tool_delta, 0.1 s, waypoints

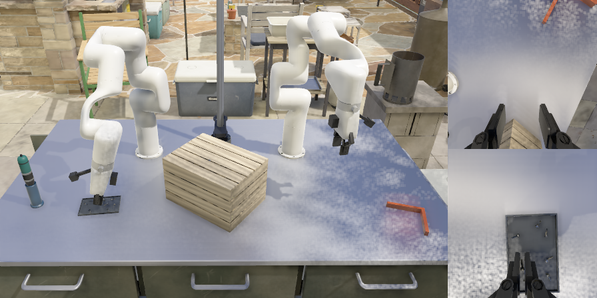R -462 922 1120, -25 97 -3, -9 1 100, 6. L 419 727 1183, 0 100 0, 18 0 -98, 50. Camera 976, 0 53 85, 100 0 0

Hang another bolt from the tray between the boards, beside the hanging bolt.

R477500455498498509494 L500500499500501498500
